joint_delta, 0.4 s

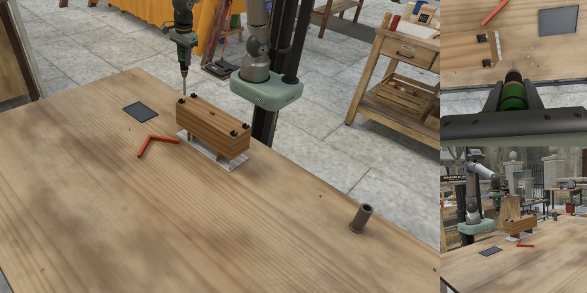R joints 24 9 23 104 -4 67 0, 480 -24 1048, 0 0 -100, 1 -100 0, 33. Torso joints 456. Base. Camera 1249 896 1620, -57 -51 -65, -70 71 6

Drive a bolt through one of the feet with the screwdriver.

R536556481558474389463490 B500500500
